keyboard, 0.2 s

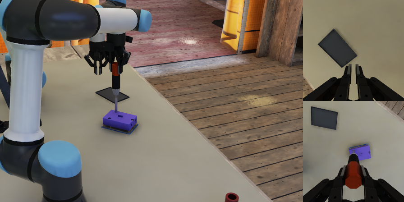R -119 622 1518, 0 100 1, 82 0 -57, 32. L -226 746 1779, 1 100 -1, -100 1 -8, 10. Camera 876, 2 45 89, 100 -4 0

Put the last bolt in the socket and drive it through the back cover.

R> f2 x10
